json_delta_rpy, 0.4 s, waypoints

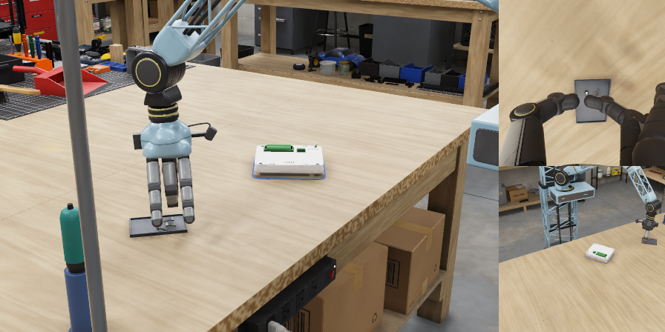R 714 391 43, -7 0 -100, -72 70 5, 7, tips 0 -16 158, 30 125 157, 0 14 160, -30 125 157. Camera -187 1253 602, 59 -72 -36, -78 -63 -1

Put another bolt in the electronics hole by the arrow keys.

{"arm": {"position": {"x": 1.8, "y": 18.6, "z": -5.6}, "rotation": {"roll": 2.1, "pitch": -1.5, "yaw": 4.6}, "grip": 0.05, "thumb": {"thumb_x": 0.0, "thumb_y": 0.1, "thumb_z": 0.1}, "index": {"index_x": 0.0, "index_y": -0.7, "index_z": 0.8}, "middle": {"middle_x": 0.0, "middle_y": -0.1, "middle_z": 0.1}, "ring": {"ring_x": 0.0, "ring_y": 0.9, "ring_z": -0.2}}}
